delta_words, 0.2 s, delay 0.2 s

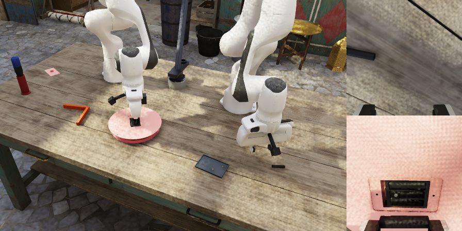R -154 752 1051, 1 100 -3, -18 3 98, 48. L 351 759 835, 3 100 0, -99 3 -16, 57. Camera 1603, 1 59 81, 100 -2 0

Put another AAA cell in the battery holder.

R right 0 tipaway 0 close 4 L right 59 down 21 near 12 cw 9 tipleft 2
